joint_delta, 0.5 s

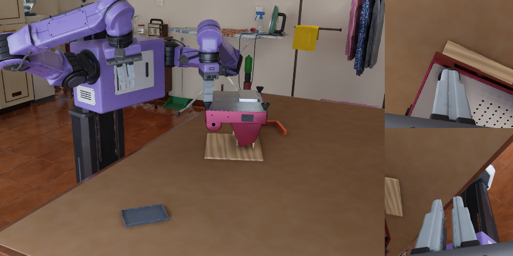R joints 139 65 67 98 1 -135 -60, 427 -296 313, -14 26 -95, -55 -83 -15, 14. L joints 86 14 117 90 -28 -155 -170, 474 12 219, 0 0 -100, -77 64 0, 0. Torso joints 637. Base. Camera 1325 -1069 587, -61 72 -33, 76 65 1

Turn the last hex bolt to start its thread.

R501501500501500500500500 L529504484492508522537501 B500500500
